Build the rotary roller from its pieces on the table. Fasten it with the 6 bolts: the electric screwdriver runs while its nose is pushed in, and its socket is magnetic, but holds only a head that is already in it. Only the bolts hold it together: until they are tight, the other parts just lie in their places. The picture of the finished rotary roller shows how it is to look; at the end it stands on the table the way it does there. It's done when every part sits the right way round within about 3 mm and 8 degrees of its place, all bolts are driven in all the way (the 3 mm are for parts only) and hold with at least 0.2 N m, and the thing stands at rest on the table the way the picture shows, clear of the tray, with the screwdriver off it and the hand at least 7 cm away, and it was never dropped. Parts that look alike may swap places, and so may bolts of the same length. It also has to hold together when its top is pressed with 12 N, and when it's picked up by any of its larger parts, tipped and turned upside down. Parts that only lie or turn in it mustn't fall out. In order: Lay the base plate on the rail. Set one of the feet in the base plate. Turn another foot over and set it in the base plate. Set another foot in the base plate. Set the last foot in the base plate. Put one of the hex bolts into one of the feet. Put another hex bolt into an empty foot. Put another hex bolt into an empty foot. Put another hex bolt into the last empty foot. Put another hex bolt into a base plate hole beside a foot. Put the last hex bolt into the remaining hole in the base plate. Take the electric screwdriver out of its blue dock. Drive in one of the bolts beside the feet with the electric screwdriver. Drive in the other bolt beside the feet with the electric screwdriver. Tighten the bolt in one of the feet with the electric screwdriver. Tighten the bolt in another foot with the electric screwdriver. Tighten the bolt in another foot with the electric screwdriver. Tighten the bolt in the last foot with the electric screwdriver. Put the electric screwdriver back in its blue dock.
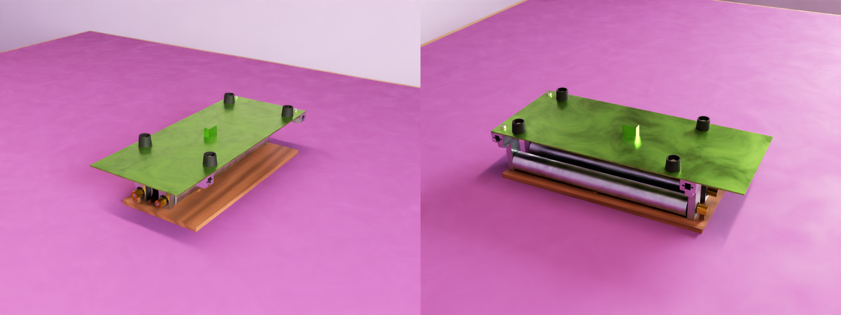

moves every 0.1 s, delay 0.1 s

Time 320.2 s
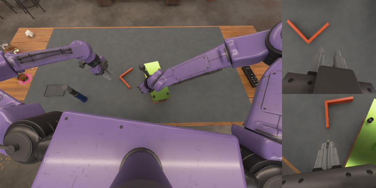C569 R498643317464588530572506569005e581539294 L448640335536593494484500401027e372563283

R557524473476524480500e491491496 L429493499499479502500
R546530478478522481500 L429495499499480502500
R535533483481519484500 L428497498499480502500
R521530489486514488500 L427500497499481502500
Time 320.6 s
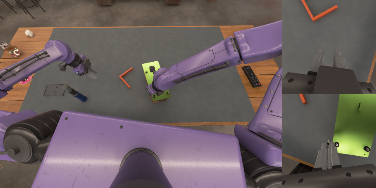C569 R516647309488598513588504548005e578532292 L427637335536593502507499400027e366573263

R511525493 L425502496499481501500
R504519496496504496500 L425504495499481501500
R501514497 L425506494499481501500
R500509499 L426508494499480502500e505515474
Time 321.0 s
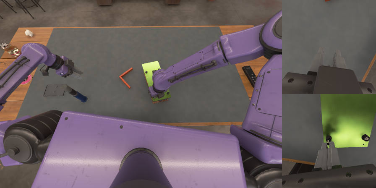C569 R521656305499600501593500536005e574536295 L405637334534594508527499404027e366581249

R500506499 L426510494500480502500
L427513494500480502500
L428516494500480502500
L428519494499479502500e503507493
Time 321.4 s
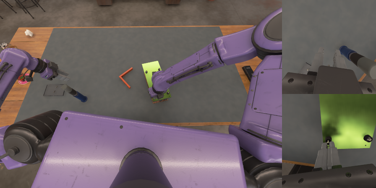C569 R520658305500600501593499536005e572538296 L382639333531594515546499411027e367585241

L428522494499478502500
L429526495499477501500
R500501500 L431531495500476501500
L437537496500474502500e501505507
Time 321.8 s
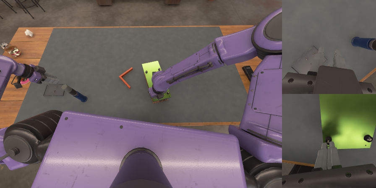C569 R521658305500600501593500536005e573538296 L361645332526594520565498424027e368587240

L444543496500473502500
L454549497499473503500
L463554498500474502500e501508513
L473552499500479503500
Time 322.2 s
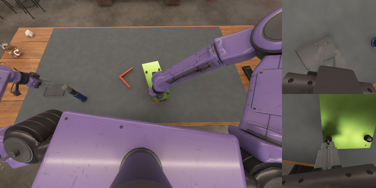C569 R520658305500600501593499536005e572538296 L343658331519595526583498444027e368589243

L482546499500485502500
L490534499
L495522499
L498512500500498501500
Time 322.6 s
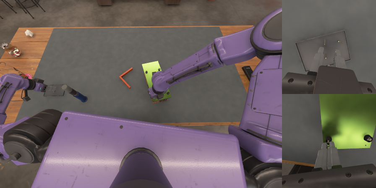C569 R521658305500600501593499536005e572538296 L337673330513595528592499461027e368591247

hold
hold
hold
hold
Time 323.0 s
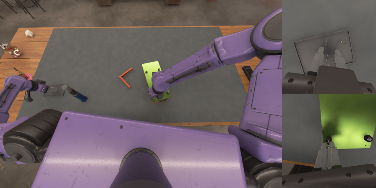C569 R520658305500600501593499536005e572538296 L336676330512595529593500462027e368592248

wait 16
R500499500
R501499501
hold
R501499502
R501501502
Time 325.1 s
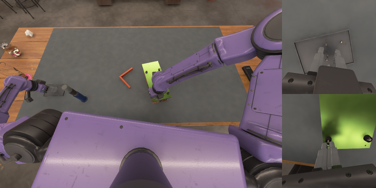C569 R521658305500600501593500536005e573538296 L336676330512595529593500462027e368591248

hold
R500502501
R500502500
hold
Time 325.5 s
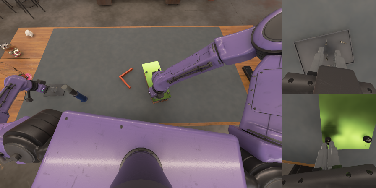C569 R521658306500600501593500536005e573538296 L336676330512595529593500462027e368591248

hold
L500500500
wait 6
R500500500
R500499499
hold
